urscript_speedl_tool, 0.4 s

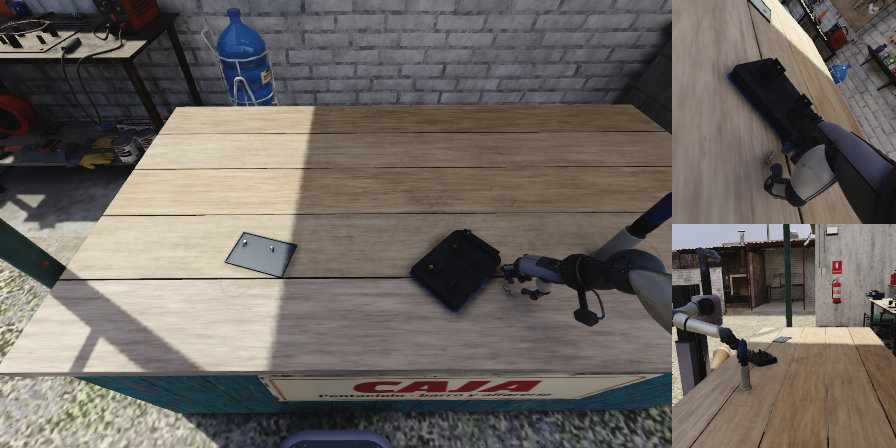R 387 567 297, 1 100 -1, -63 1 78, 9, tips 15 24 91, 15 55 92, 6 37 62, -8 34 55. Base. Head 0 50. Camera 589, 0 77 64, 100 0 0

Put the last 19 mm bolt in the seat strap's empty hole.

speedl(in_tool([0.004, -0.006, 0.003, 0.00, 0.00, 1.26]), a=5)
rq_move(228)
set_thumb([0.000, 0.000, 0.000])
set_index([0.000, 0.000, 0.000])
set_middle([0.000, 0.000, 0.000])
set_ring([0.000, 0.000, 0.000])
set_base([0.000, 0.000, 0.000])
set_head([0.00, 0.00])
